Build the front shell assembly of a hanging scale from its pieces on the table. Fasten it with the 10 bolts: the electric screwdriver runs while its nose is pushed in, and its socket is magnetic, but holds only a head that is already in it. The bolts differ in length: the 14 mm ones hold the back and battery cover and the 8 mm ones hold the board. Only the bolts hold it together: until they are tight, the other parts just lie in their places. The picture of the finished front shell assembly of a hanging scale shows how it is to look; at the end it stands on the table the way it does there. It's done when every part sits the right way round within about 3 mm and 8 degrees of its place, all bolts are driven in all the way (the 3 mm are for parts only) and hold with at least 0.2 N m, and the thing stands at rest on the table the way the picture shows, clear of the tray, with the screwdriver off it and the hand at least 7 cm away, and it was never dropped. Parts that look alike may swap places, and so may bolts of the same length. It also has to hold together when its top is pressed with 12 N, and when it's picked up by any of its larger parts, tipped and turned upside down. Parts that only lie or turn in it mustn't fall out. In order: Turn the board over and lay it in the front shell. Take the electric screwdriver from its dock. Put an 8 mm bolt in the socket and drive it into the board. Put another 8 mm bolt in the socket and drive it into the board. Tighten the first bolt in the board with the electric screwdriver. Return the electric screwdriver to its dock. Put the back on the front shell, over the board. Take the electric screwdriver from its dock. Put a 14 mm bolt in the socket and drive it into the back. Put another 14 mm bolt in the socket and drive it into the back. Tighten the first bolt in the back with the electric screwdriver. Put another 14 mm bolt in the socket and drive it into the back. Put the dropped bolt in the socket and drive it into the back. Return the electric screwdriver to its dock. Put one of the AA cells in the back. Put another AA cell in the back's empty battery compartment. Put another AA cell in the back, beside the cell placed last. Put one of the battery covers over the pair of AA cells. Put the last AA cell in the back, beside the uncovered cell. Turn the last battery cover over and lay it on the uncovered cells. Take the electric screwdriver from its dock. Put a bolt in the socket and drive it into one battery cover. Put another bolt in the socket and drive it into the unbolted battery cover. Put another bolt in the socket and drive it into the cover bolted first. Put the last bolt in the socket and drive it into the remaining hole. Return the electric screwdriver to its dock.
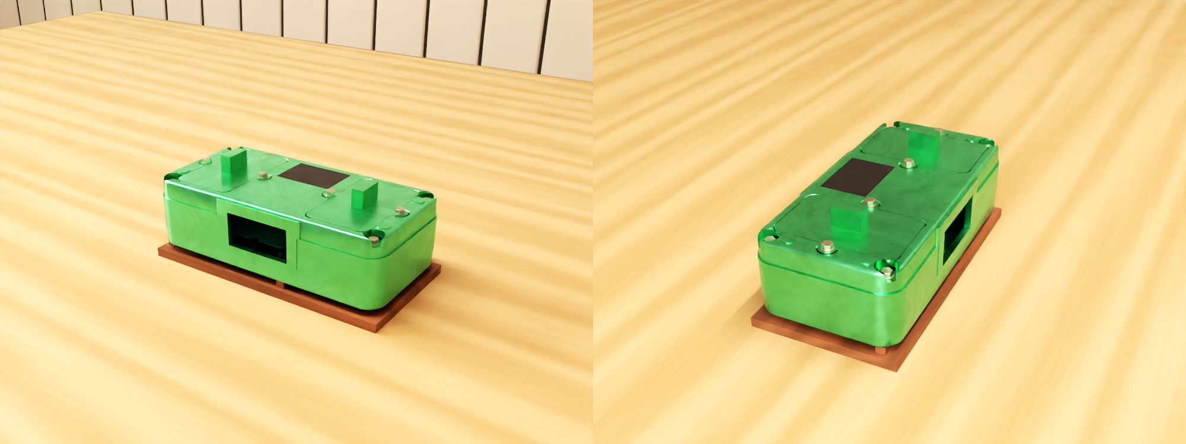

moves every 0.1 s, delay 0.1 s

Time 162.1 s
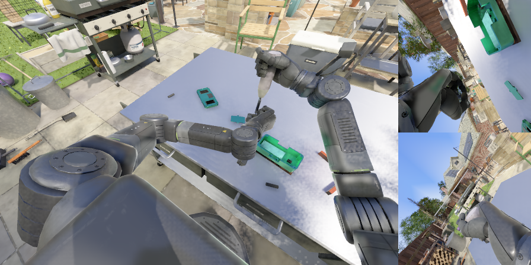C553 R537555358401490507508496600000t536564603i520535575m506533574r492528571l480527569e584593258 L552607350496531595400496497000t517459606i520449607m506456565r490458558l479459553e457599330 E535550

L500498499500500500500
hold
hold
hold
hold
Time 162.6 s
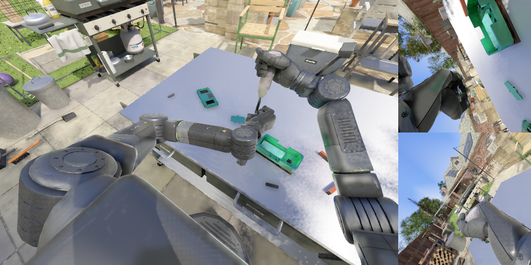C553 R537556358401490507508496600000t536564603i520535575m506533574r492528571l480527569e584593258 L552607350496532595400496497000t517459606i520449607m506456565r490458558l479459553e457599330 E535550

L500497499500498500500
L500497499500495501500
Rr498511476 L501497499500494501500
L502497499500494501500
L501497499501493501500
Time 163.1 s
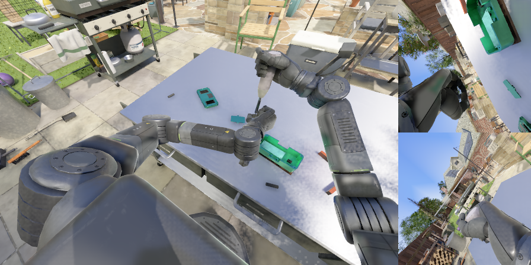C553 R537556358401490507508496600000t536564603i520535575m506533574r492528571l480527569e584593258 L552607350492532595400495493000t517459606i520449607m506456565r490458558l479459553e460600330 E535550

L500498498501493501500
hold
Ri500507477
Rl497513480
